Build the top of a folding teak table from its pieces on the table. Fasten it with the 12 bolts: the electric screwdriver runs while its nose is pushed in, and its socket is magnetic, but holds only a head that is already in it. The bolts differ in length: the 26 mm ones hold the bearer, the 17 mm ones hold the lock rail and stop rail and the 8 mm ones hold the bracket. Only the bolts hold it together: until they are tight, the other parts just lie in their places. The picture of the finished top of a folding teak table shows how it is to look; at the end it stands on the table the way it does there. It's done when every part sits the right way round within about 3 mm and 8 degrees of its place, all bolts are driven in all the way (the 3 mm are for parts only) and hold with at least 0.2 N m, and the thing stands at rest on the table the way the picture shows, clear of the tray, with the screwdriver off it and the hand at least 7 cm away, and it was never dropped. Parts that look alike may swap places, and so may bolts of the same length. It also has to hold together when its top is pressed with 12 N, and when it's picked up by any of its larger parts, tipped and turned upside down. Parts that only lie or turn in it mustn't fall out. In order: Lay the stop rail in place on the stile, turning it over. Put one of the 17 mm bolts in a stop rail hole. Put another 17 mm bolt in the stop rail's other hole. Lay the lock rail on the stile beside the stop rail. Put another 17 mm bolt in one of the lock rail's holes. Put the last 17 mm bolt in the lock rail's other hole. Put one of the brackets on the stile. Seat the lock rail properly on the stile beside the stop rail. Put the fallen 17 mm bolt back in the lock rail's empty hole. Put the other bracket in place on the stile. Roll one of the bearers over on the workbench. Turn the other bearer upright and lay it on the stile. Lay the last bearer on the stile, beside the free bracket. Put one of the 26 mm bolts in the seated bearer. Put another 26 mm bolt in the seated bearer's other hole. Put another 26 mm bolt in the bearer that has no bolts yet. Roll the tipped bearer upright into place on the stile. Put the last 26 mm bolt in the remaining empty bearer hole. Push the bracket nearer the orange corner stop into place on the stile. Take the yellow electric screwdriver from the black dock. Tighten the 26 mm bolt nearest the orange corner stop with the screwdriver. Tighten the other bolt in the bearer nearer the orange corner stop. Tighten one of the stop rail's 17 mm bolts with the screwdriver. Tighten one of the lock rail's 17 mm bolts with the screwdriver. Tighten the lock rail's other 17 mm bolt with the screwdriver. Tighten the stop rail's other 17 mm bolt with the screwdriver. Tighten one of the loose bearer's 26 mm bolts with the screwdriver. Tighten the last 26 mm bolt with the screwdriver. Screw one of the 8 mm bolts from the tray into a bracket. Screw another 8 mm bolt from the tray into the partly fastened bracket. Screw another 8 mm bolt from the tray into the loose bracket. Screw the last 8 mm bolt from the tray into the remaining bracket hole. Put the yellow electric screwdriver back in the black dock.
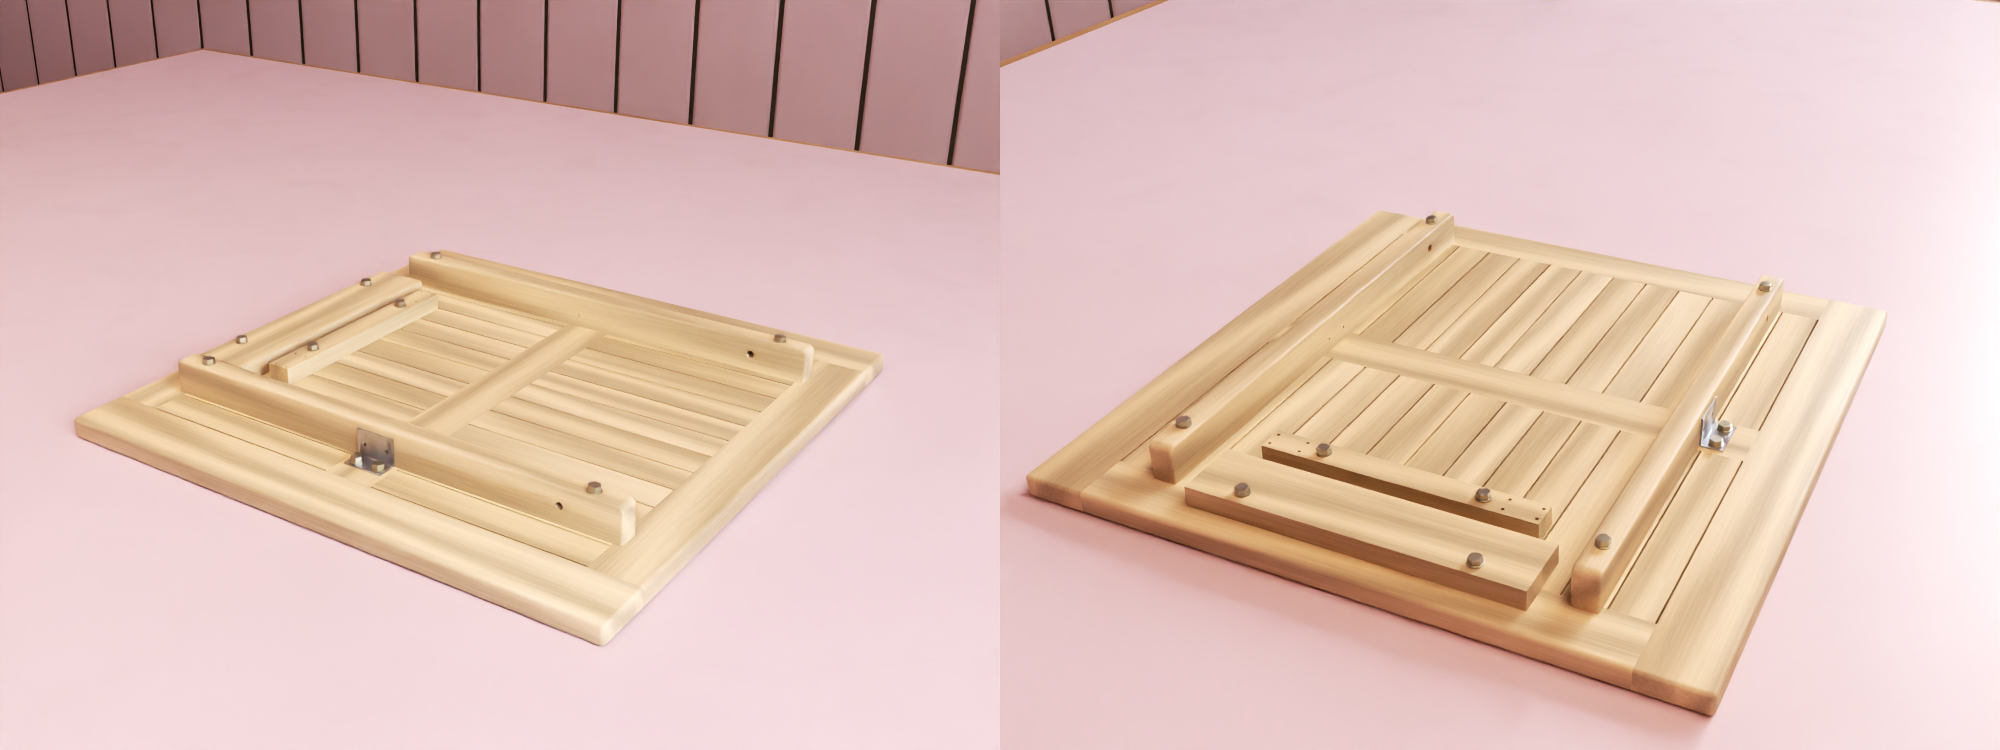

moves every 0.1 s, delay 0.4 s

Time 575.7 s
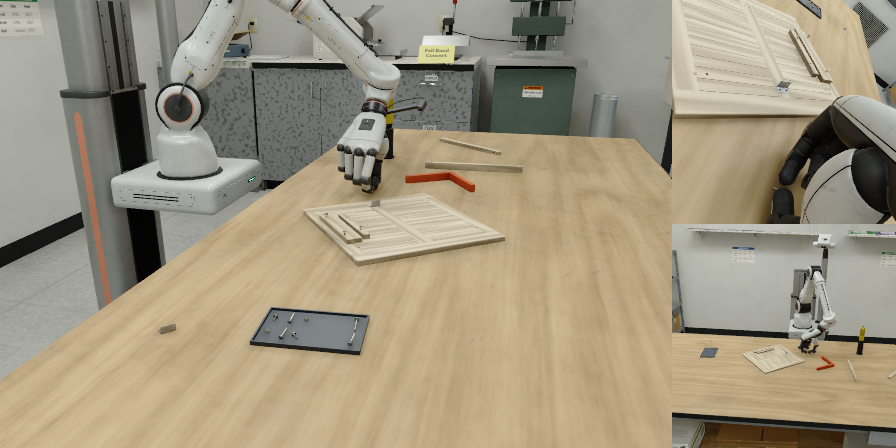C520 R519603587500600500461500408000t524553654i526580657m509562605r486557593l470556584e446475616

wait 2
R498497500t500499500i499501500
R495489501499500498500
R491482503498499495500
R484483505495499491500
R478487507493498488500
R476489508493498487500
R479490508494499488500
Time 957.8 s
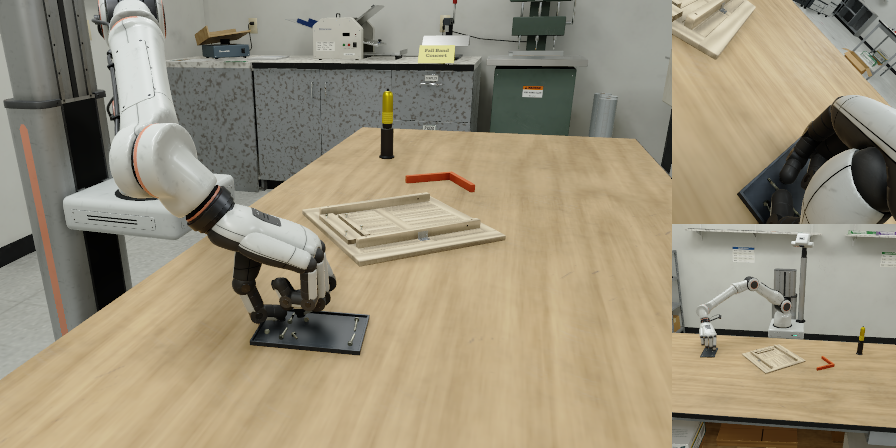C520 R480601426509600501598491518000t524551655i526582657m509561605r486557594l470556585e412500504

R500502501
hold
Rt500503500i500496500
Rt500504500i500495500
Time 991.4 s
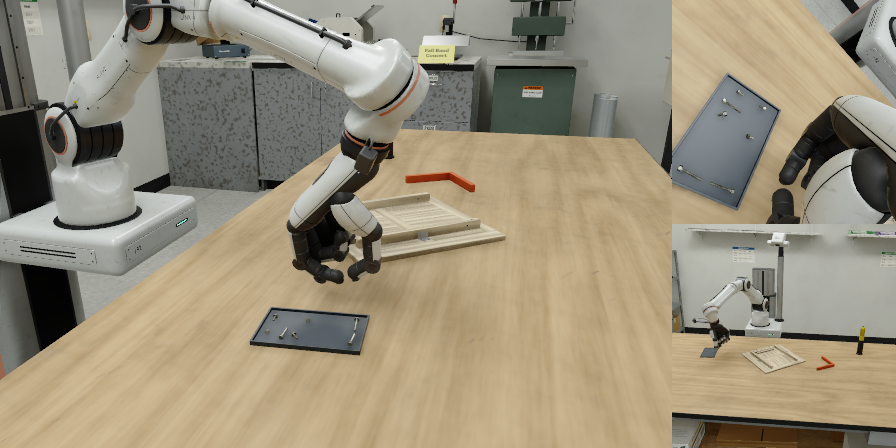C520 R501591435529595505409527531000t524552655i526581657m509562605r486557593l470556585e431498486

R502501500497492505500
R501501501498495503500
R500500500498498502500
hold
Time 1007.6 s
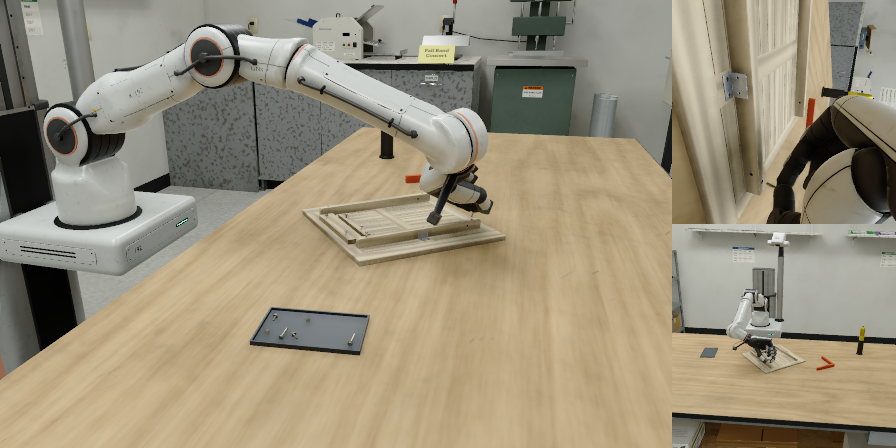C520 R566589513569560540447505585000t524557654i527574656m509562599r486558588l470556579e449515497

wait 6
R498500500
R498501500
R499502499
R499502500
R499501501
R500499502
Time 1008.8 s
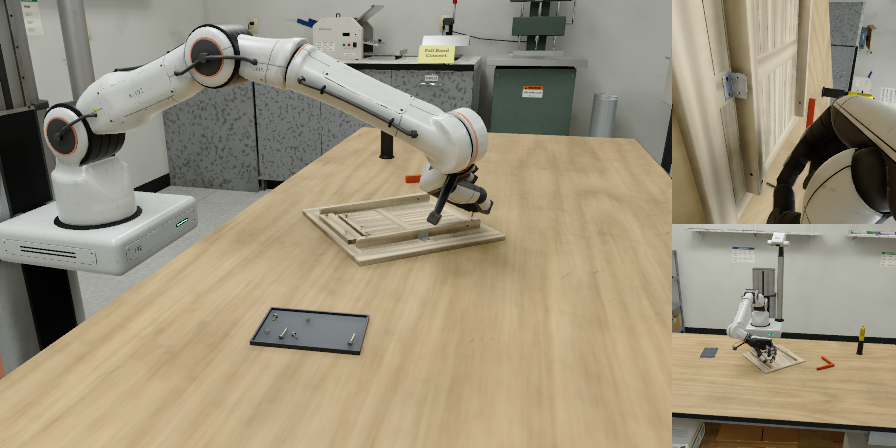C520 R566590513569560540447505585000t524557654i527574656m509562599r486558589l470556580e449515497

R500499501
R500500501
hold
R499500501
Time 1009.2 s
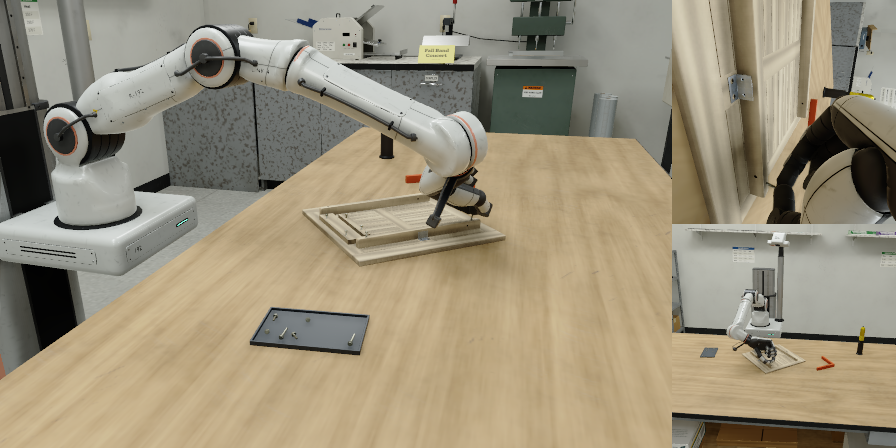C520 R566591514569560540447505585000t524557654i527574656m509562599r486558589l470556580e449515497

R499500501
R499500500
R498500499
R498500499501500498500
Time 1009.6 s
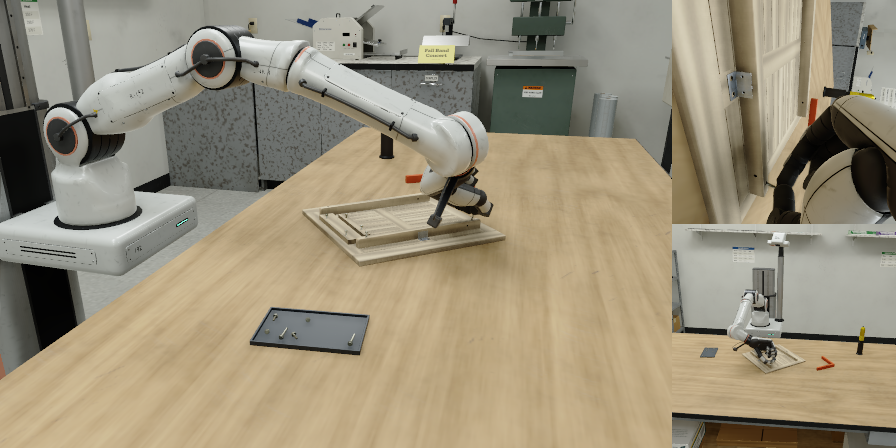C520 R566591514569560540447505585000t524557654i527574656m509562599r486558589l470556580e449515498

R498500498503500496500
R497500498506500494500
R496500498508500493500
R496500497507500492500
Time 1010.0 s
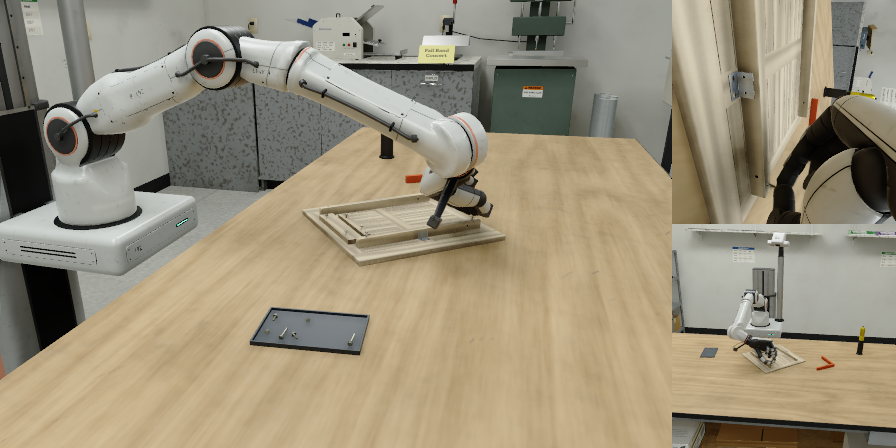C520 R566592514569560540447505585000t524557654i527574656m509562599r486558589l470556580e449515498

R497501497505500494500
R498501499503499497500
hold
hold
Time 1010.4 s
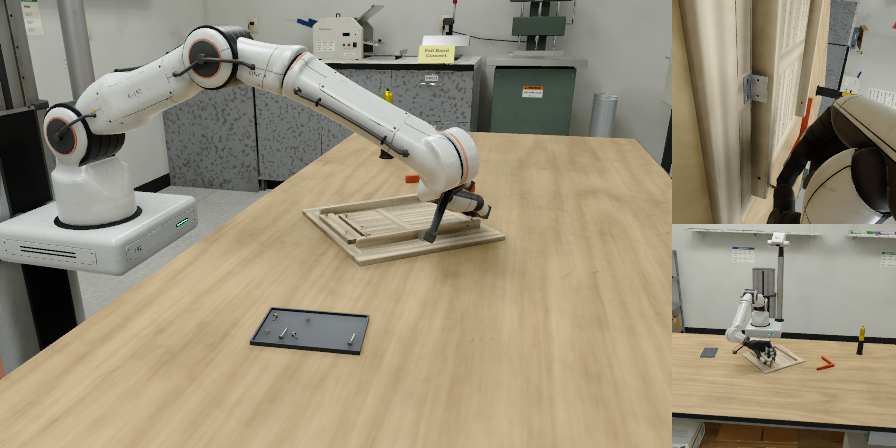C520 R565591514574551544448502585000t524557655i527573657m509562599r486558589l470556580e449515496

hold
Rt500502499
hold
hold
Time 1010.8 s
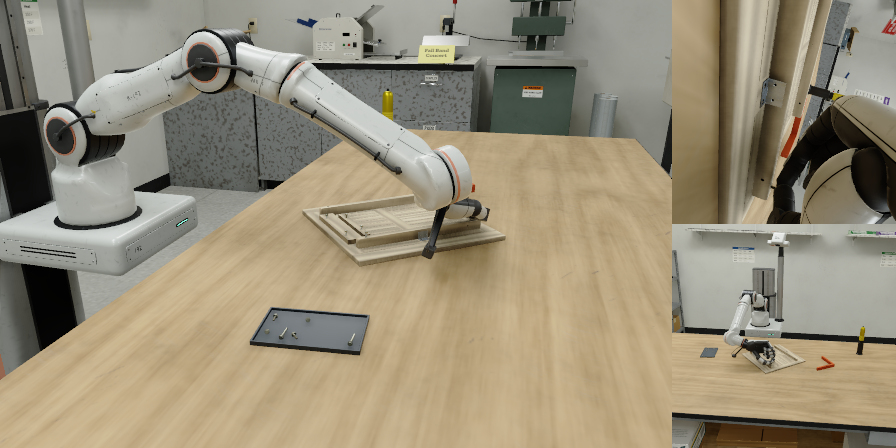C520 R565592513576545547447501585000t524557655i527573657m509562600r486558589l470556580e449517494

Rt500501500
hold
Rt500499500i500501500
Rt500498500i500503500
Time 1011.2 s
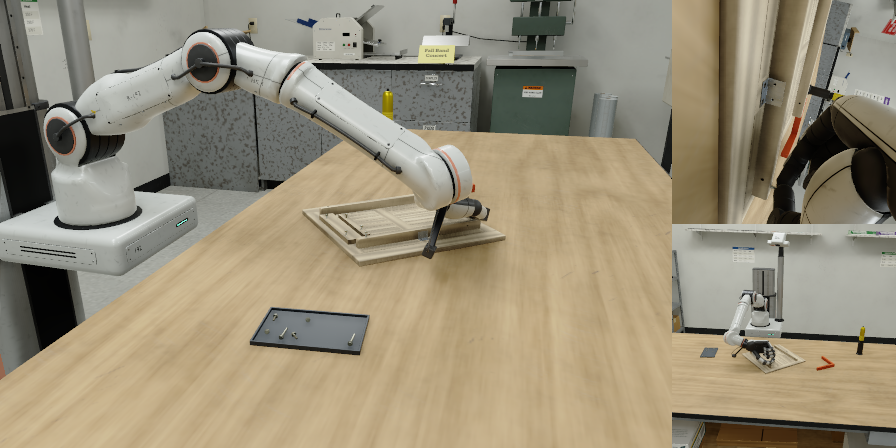C520 R565592513576545547447501585000t524557655i527574657m509562599r486558589l470556580e449517494

Rt500496500i499505500m500500501r500500501
Rt500498500m500500503r500500503l500500502
Rm500500504r500499504l500499503
Ri500501500m500500504l500499503
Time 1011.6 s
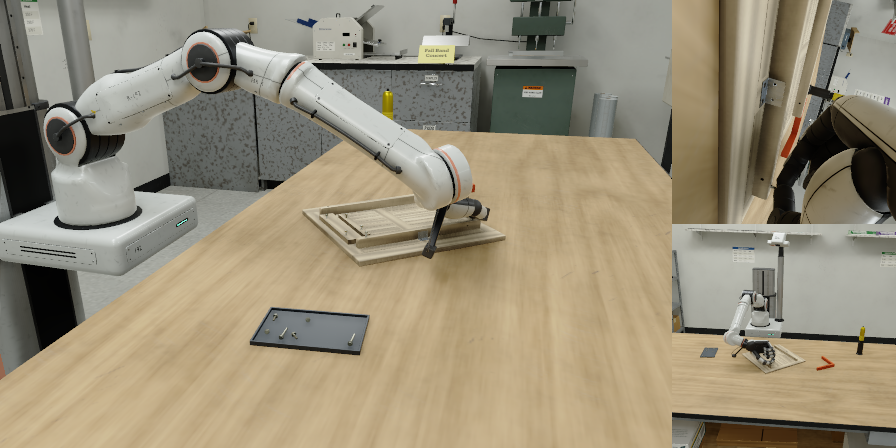C520 R565592513576545547447501585000t524557655i527574657m509562600r486558589l470556580e449516494

Rt501498500i500503500m500500503r500500502l500500502
Rt500498500r500500501
Rl500500501
hold
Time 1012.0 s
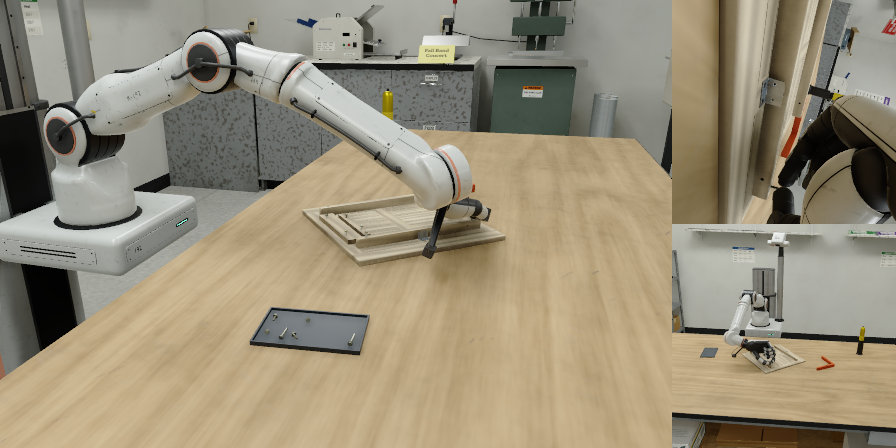C520 R565592513576545547447501585000t524554655i526579657m509562602r486558591l470556582e449516494

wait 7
R499497499
R497494498
R496490497
R496488498
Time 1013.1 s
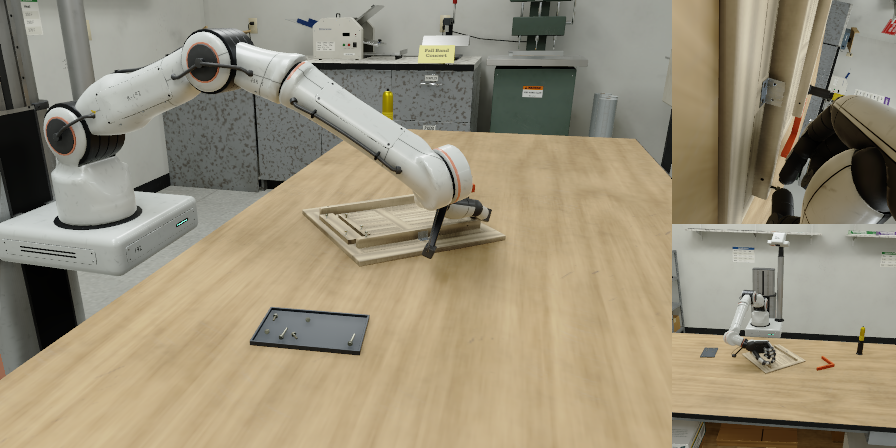C520 R565592513576545547447501585000t524552655i526581657m509562605r486557593l470555584e449516494

R497485498
R498483498
R498486499
hold
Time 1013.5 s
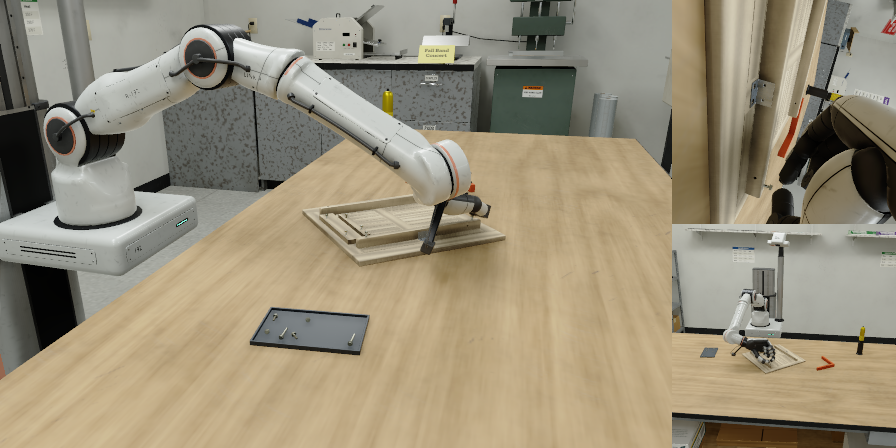C520 R564589512576545547447501585000t524552655i526581657m509562605r486557593l470555584e448515494

hold
hold
hold
R499498500
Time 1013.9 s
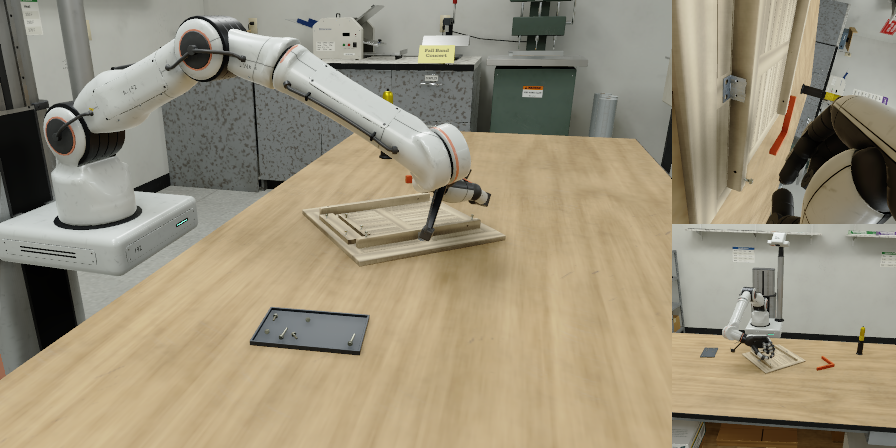C520 R563583512576545547447501585000t524552655i526581657m509562605r486557593l470555584e446512494

hold
hold
hold
hold
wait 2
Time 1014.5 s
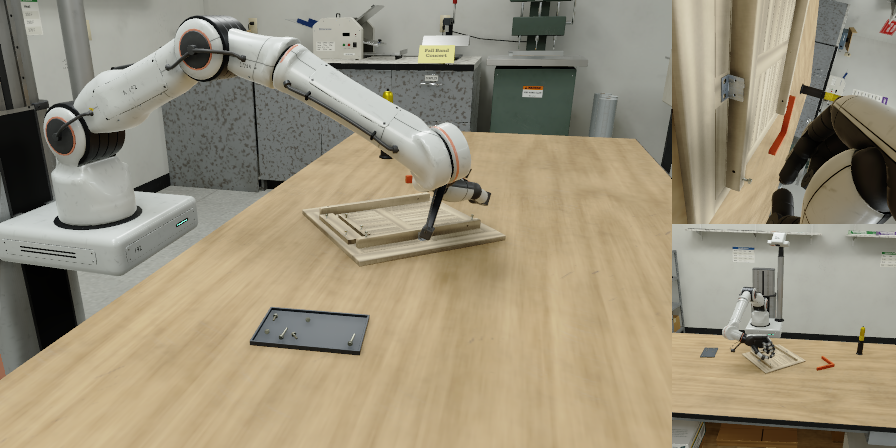C520 R563583512576545547447501585000t524552655i526581657m509562605r486557593l470555584e446512494

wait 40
Rt500502497i500495502
Rt501507487i498495514
Rt503509476i498489519
Rt505508468i498495516l499500500
Rt504504475i500491505
Rt502500487
Rt500500493i501496499
Rt500500496i501497499
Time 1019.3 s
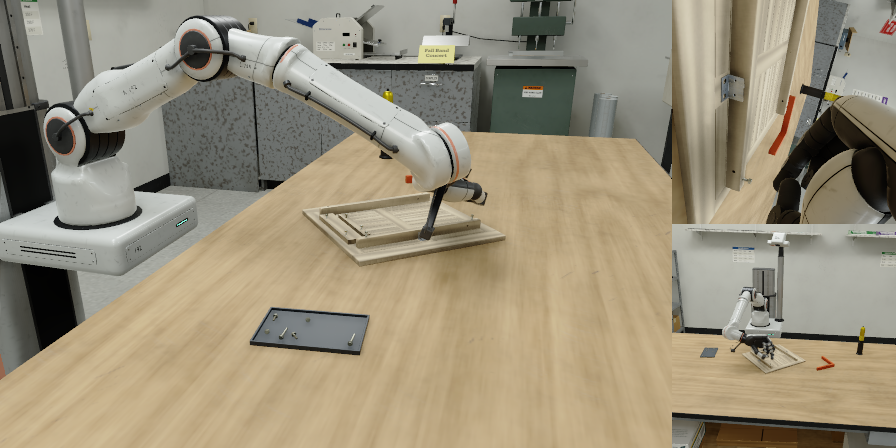C520 R563583512576545547447501585000t526561637i524576675m509562605r486557593l470555584e446512494

hold
Ri500499500
hold
R498499499499500500500
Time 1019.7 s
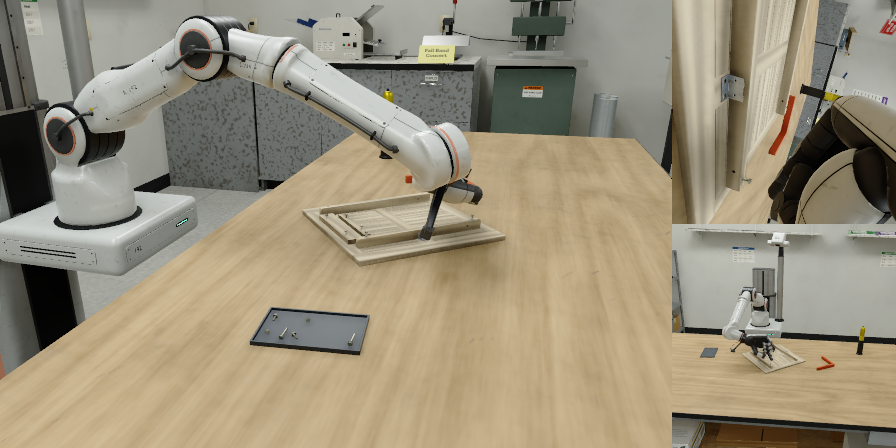C520 R563583512576545547447501585000t529563616i524569677m509562605r486557593l469555584e446512494

R497499495497499499500
R494499491495497498500
R490500486491496498500
R488500481488494498500
R486499477486493498500
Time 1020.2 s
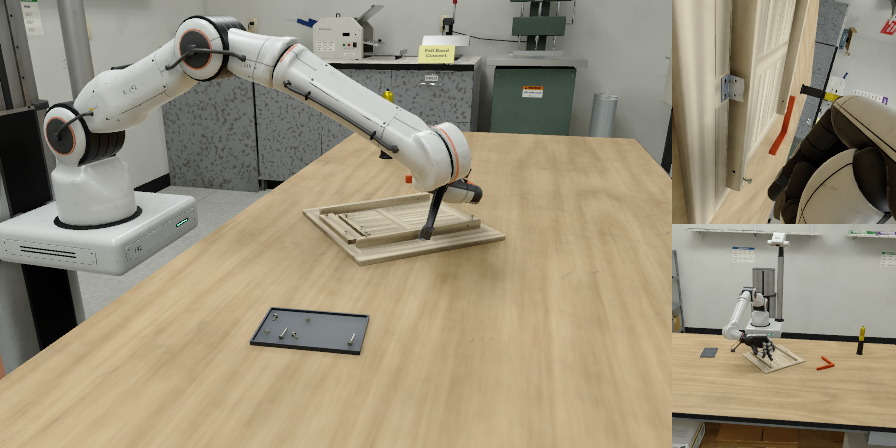C520 R563583512576545547447501585000t529563614i525568677m509562605r486557593l469555584e446511494

R484500474485492497500
R483499473484491497500
R484500473484490498500
R484499474484490499500
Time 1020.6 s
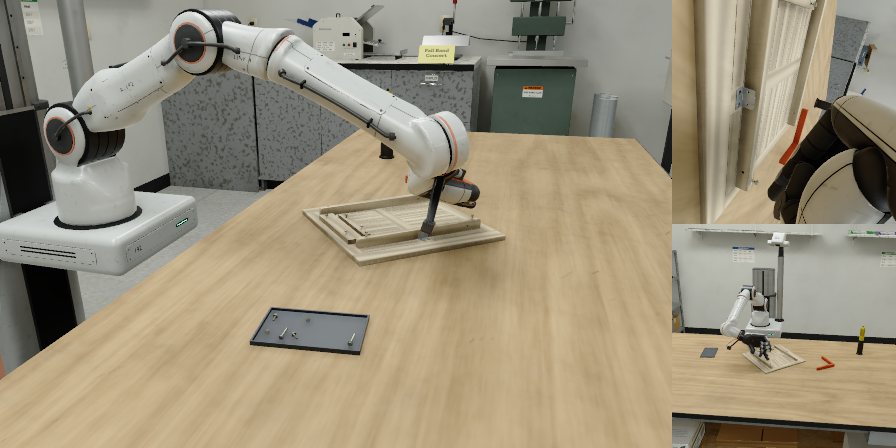C520 R560584506575548545442514580000t529563614i525568677m509562605r486557593l469555584e444509493

R484500474484490499500
R484499474484489498500
R484500473485489499500
R484500473485489499500
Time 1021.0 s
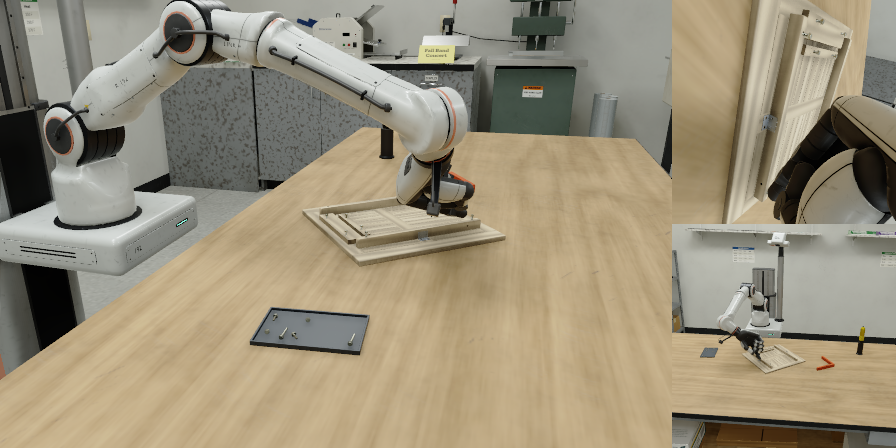C520 R553584494572555543434534566000t529563614i525568677m509562605r486557593l469555584e441505492

R484500473485488500500
R484500475486488500500
R484501475486488500500
R484500474486487500500
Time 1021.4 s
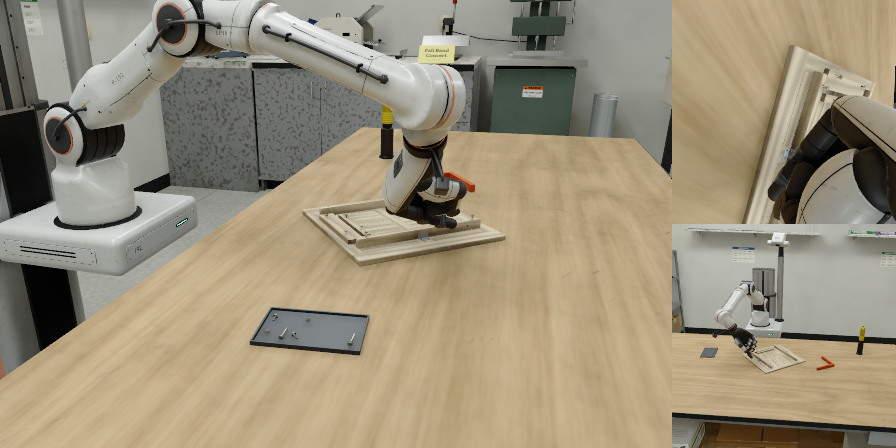C520 R545585482567562541426549545000t529563614i525568677m509562605r486557593l469555584e439502492

R484500474486487501500
R485500474486487502500
R485500475487487502500
R485500475487486502500
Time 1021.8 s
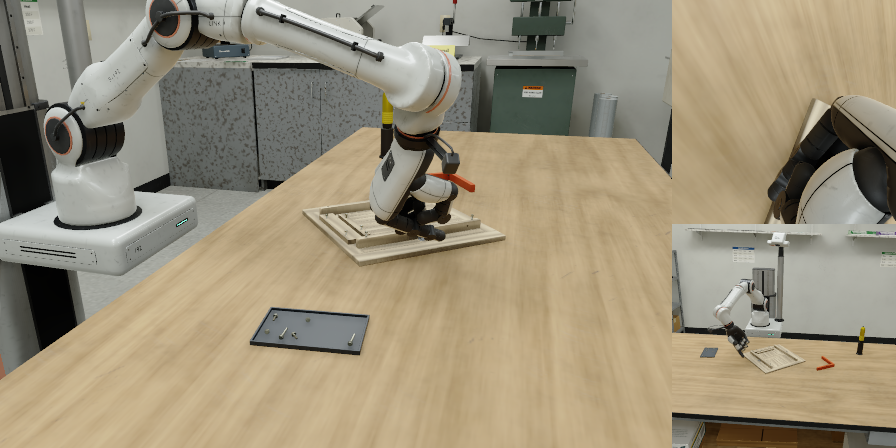C520 R539586472561569540421557523000t529563614i525568677m509562605r486557593l469555584e436499492

R485500474487486502500
R485500475487486502500
R485500475487486503500
R486500475488486504500
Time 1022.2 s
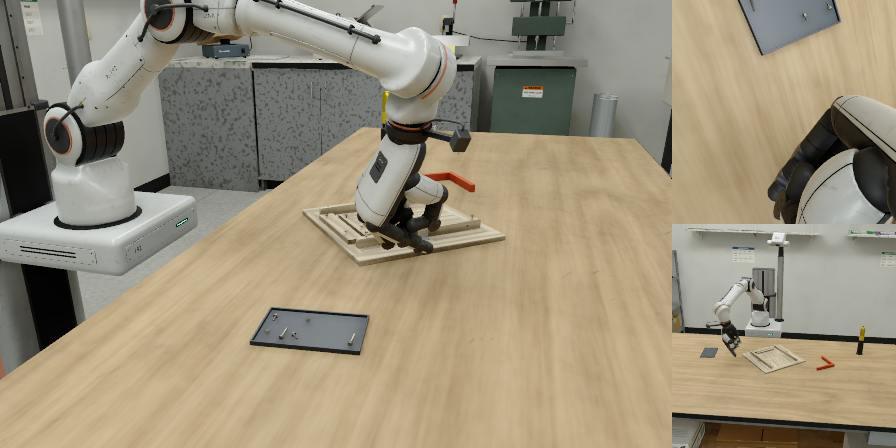C520 R531587459552578536419558492000t529563614i525568677m509562605r486557593l469555584e435496492

R486500475488486504500
R485500475488486504500
R485500475488486505500
R486500476489486505500
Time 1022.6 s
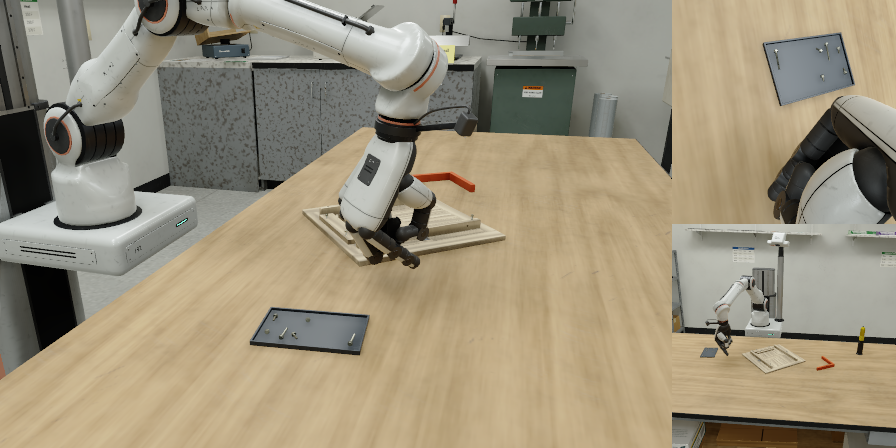C520 R524587447542585532422552464000t529563614i525568677m509562605r486557593l469555584e432494493

R486500477489486505500
R486500477489486506500
R486501477489486506500
R486502477490486506500
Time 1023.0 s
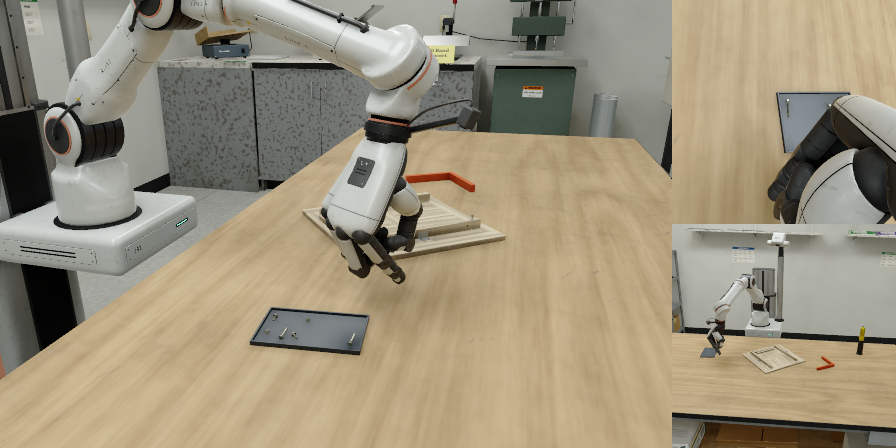C520 R517588436530592525430539440000t529563614i525568677m509562605r486557593l469555584e431492494

R486501477490486507500
R487500478490487507500
R488502480490488507500
R490504483492490506500
